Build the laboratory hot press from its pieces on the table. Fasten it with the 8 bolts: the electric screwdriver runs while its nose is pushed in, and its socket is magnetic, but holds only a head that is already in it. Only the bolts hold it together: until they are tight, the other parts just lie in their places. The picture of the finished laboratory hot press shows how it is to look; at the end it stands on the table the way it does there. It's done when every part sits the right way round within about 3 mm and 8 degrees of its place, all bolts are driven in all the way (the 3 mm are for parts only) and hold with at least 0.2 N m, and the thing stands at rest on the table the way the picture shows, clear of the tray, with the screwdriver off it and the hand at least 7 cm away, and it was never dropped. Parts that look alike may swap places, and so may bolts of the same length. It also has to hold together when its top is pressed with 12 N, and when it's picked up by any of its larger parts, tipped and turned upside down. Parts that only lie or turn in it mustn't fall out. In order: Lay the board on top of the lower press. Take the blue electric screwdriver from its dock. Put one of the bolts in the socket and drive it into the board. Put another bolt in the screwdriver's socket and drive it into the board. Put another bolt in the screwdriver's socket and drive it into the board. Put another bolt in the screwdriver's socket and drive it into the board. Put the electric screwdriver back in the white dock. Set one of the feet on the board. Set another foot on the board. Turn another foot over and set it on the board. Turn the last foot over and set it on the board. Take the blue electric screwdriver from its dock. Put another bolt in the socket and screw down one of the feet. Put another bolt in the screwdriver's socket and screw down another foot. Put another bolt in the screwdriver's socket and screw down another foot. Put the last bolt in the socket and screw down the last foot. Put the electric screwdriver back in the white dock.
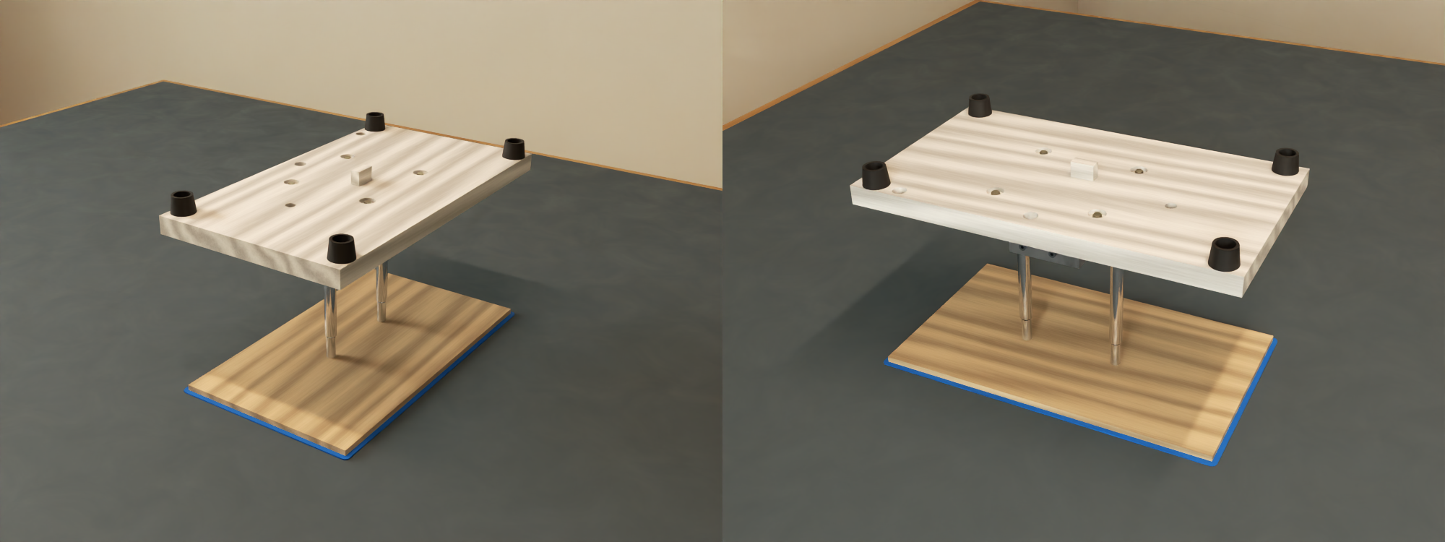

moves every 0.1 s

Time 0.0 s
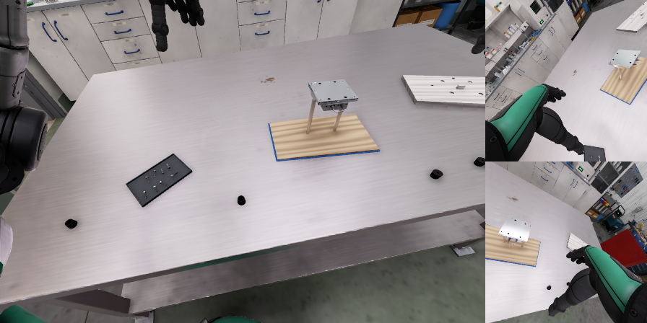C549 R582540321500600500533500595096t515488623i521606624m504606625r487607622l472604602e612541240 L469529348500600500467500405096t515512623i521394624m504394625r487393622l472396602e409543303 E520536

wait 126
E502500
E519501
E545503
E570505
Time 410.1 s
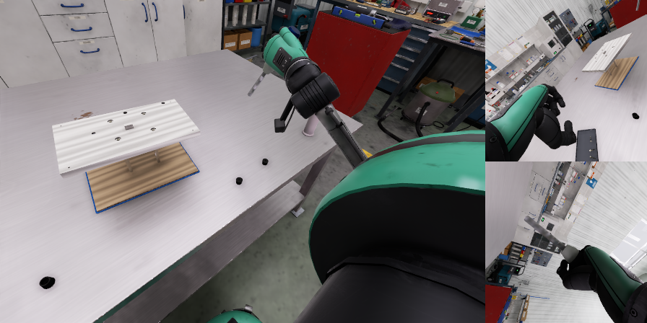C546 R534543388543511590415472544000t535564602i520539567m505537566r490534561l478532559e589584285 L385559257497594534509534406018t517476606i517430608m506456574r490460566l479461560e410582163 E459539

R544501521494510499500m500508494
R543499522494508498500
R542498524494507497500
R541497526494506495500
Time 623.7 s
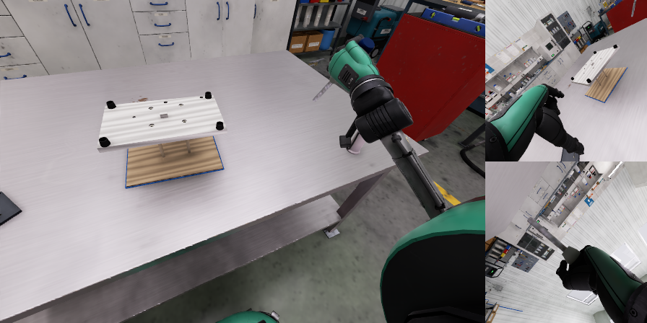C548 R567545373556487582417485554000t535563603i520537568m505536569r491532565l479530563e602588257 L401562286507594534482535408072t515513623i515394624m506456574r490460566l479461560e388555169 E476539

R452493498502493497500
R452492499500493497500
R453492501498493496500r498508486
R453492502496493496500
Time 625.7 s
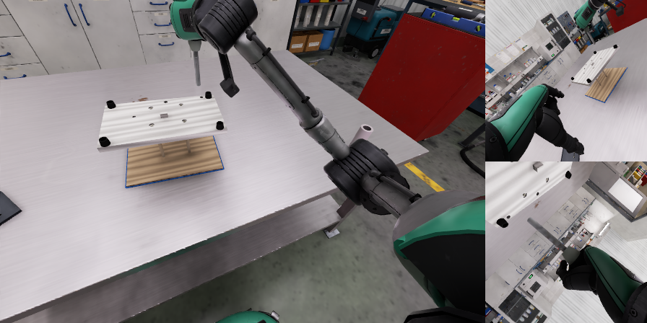C548 R483535383520510597404519518000t535563603i520537568m506536568r491532565l479530563e559572310 L401561288507594534482535408072t515513623i515394624m506456574r490460566l479461560e389554171 E476539

R500499500
Rr499508486
hold
hold
B500501500
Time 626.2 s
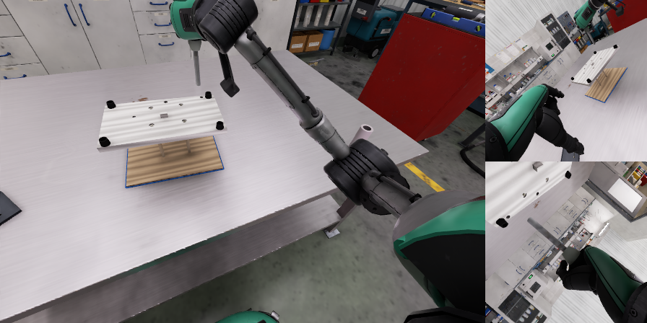C548 R482535383520510598403519518000t535563603i520537568m506536568r491532565l479530563e559572310 L401561288507594534482535408072t515513623i515394624m506456574r490460566l479461560e389554171 E476539

B501510500
B501523501
R496499498500500499500 B502536502
R493498496 B502543502
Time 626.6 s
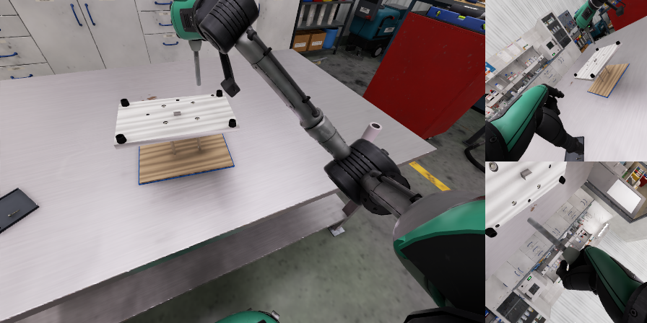C548 R478535381520510598403519518000t535563603i520537568m506536568r491532565l479530563e557571309 L396560286507594534481534408072t515513623i515394624m506456574r490460566l479461560e385554170 E476539

B503543502
B502535501
B501521501
Rr498508486
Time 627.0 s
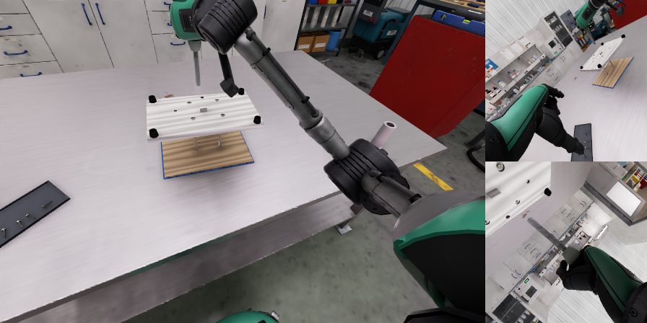C547 R485529383520509597404520518000t535563603i520537568m506536568r491532565l479530563e563565310 L403554287508594534481535408072t515513623i515394624m506456574r490460566l479461560e392547171 E476539

hold
hold
hold
hold
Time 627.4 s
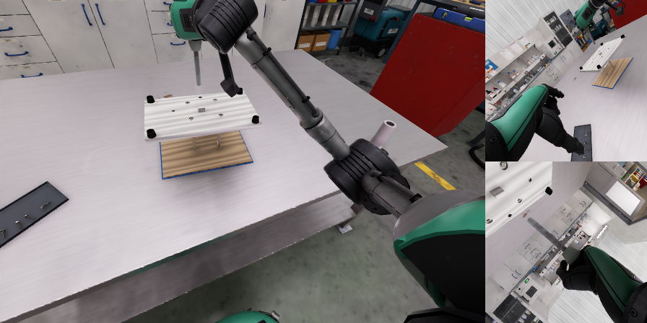C548 R480537385520510597404520518000t535563603i520537568m506536568r490532565l479530563e557573312 L398562290507594534481535408072t515513623i515394624m506456574r490460566l479461560e386556174 E476539

hold
Rr499509486
Ri501508487
hold
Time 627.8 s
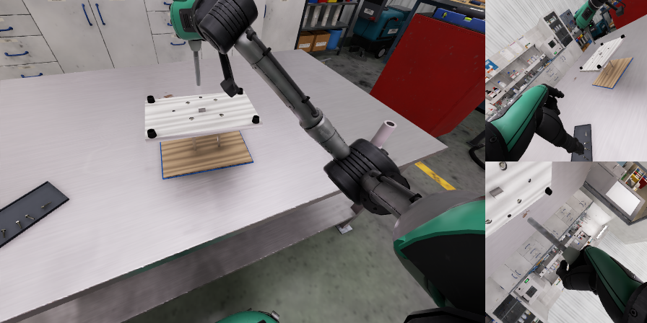C548 R481537386520510597404519518000t535563603i520537568m506536568r491532565l479530563e557573312 L399562290507594534481535408072t515513623i515394624m506456574r490460566l479461560e386556174 E476539

hold
Rl499511484
Rr499509486
hold
E502500
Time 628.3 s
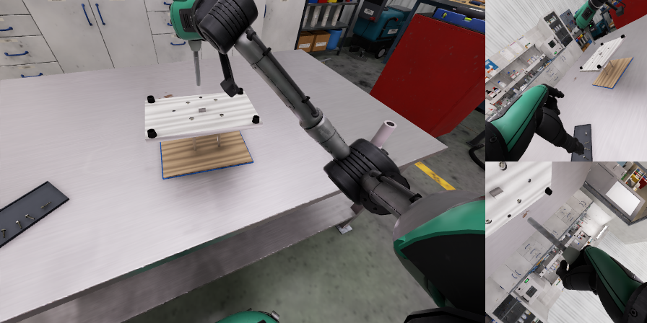C547 R485529383520510597404520518000t535563603i520537568m506536568r491532565l479530563e562565309 L403554287507594534481535408072t515513623i515394624m506456574r490460566l479461560e390547171 E476539

E519500
E548500
Ri500509488 E580500
E599500
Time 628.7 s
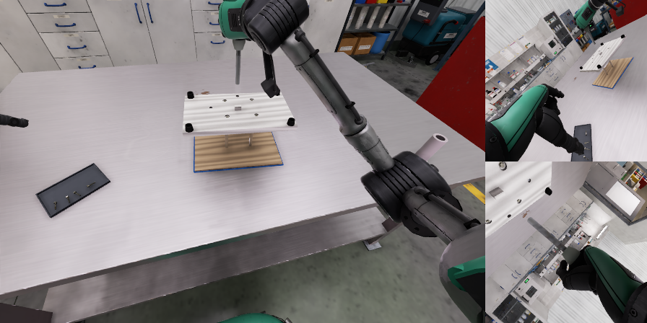C548 R506534385535510593407520532000t535563603i520537568m506536568r491532565l479530563e571570301 L411560303512594532468535412072t515513623i515394624m506456574r490460566l479461560e380553190 E488539

E599500
Rl498511485 E577500
hold
Rr500509486
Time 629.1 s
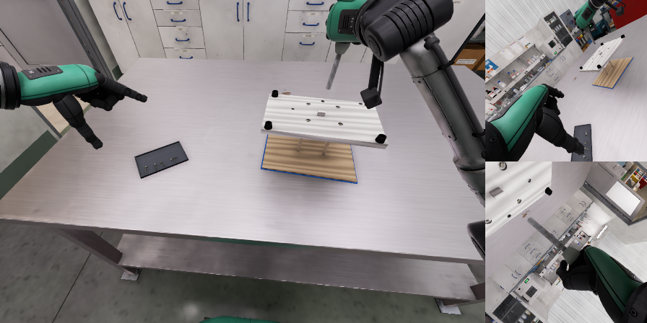C549 R559534374565510575425520563000t535563603i520537568m506536568r491532565l478530563e590570272 L441560330523594526439535429072t515513623i515394624m506456574r490460566l479461560e373553235 E506539

Rl499511485
hold
hold
Rm499508491
hold
Rr499508487
hold
hold
hold
Rr499508486
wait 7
Rm500508490
hold
hold
hold
Rr498509487
hold
hold
hold
hold
hold
Rr499508486
hold
hold
hold
hold
hold
Rr500509487
hold
hold
hold
hold
hold
Rr499508486
hold
hold
hold
hold
Rm499508491
Rl499511486
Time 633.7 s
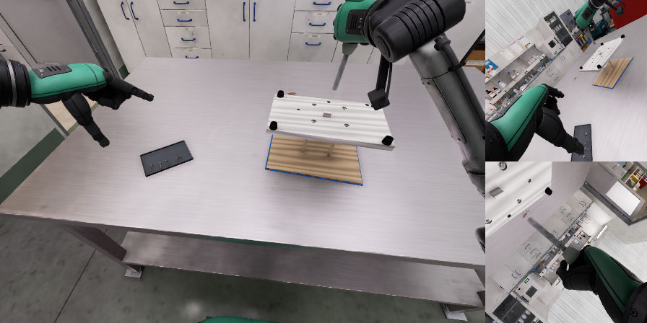C549 R562534372567510574426520564000t535563603i520537568m505536568r491532565l479530563e591570270 L443560332523594526437535430072t515513623i515394624m506456574r490460566l479461560e373553238 E507539

hold
Rr499508486
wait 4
Rm500508490
hold
Rl498510485
hold
hold
hold
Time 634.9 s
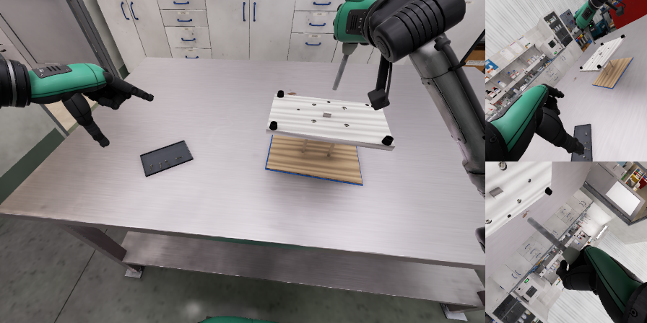C549 R562534372567510574426520564000t535563603i520537568m505536569r491532565l479530563e591570270 L443560332523594526437535430072t515513623i515394624m506456574r490460566l479461560e373553238 E507539

Rl499511485
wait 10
L500503502500500502500t500489502i500505502
Rr498508486 L501511506500502507500t500484502i500510502e496482505
L501518509500503512500t500485498i500511501
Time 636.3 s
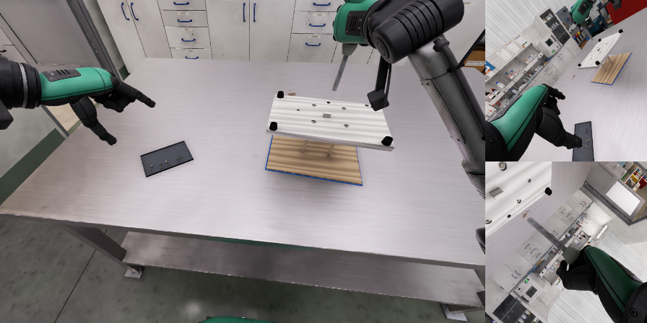C549 R562535372567510574426520564000t535563603i520537568m505536569r491532565l479530563e591571270 L443562333519595525435532431060t515503625i515400625m506456574r490460566l479461560e372550239 E507539

Rl499510484 L502519510501503515500t500489492i500512497
L502518510501503517500t500489485i500511491
Rr499508486 L503517510501503518500t500490485i500512484
L503517509502502518500t501489490i501511486e503468522
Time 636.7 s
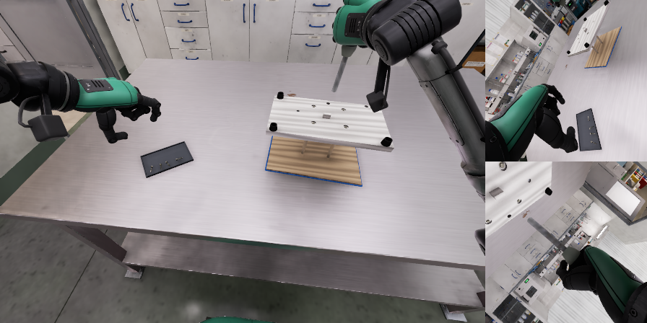C548 R562535373567510574426520564000t535563603i520537568m505536568r490532565l479530563e591571270 L443571338497597526426515434034t516486611i515418616m506456574r490460566l479461560e371536247 E507539

L503517509503502518500t501488496i501510492e505476523
Re500501501 L503519510503500518500t501490499i501510498e508481525
L502521511503498518500t501491500i501511500
L503526513505494516500i502511500e513485531
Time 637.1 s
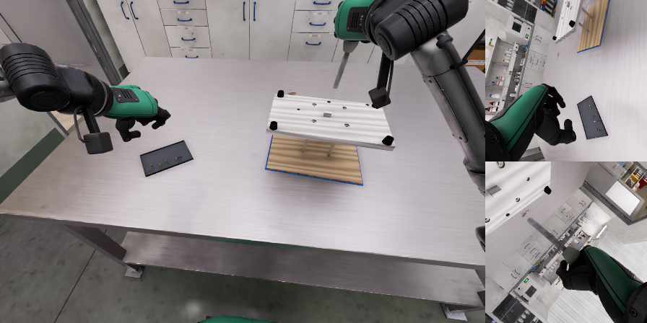C549 R562534372567509574426519565000t535563603i520537568m505536568r490532565l479530563e591570270 L443579342469590530425496434012t517472607i517433608m506456574r490460566l479461560e374525256 E507539

Rr500509486e500501499 L503530514506490511500i501506500e513496531
Rl499511485 L502527515507486504500t500495499i500504499
L501522513507484498500t499503499i500503499m500500499r500500499l500500499e509504519
Re500501500 L499520509505484494500t500501498i501506497m500500497r500500497l500500497
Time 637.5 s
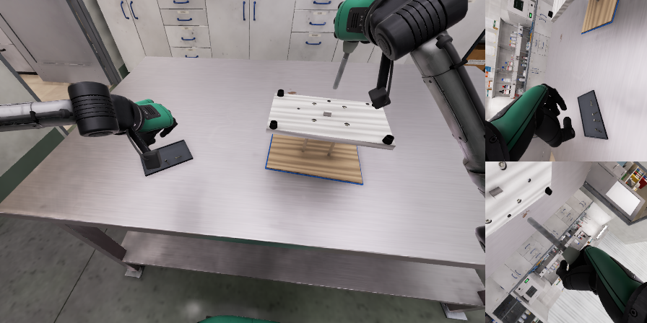C549 R562534372567510574426520564000t535563603i520537568m505536568r491532565l479530563e591570270 L444590348460587529440499420007t517470606i518439607m506456573r490460565l479461559e380524268 E507539

L498516509504484492500t500500499m500500497l501500497e505508510
Re500496498 L499511509504485490500i501504499m500500497r500500497l501499497
L498515506502485490500t500498500m500500497r500500497l501499498e503509507
L499509507502485489500t501498499m500500497r500500497l500500498
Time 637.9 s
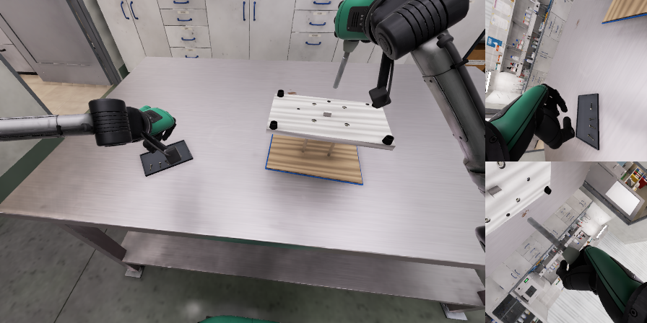C549 R562534372567510574426519564000t535563603i520537568m505536568r491532565l479530563e591570270 L443596352466591525460510409003t517468605i519444606m506456569r490460561l479460555e382526272 E507539

L498512505501485489500t501498501i499495502m500501504r500500502l500501503
Rr499508487 L499508507502486489500i499495502m500500506
L499509506501486489500l500501503
L498509506501486489500r500500502l500500502
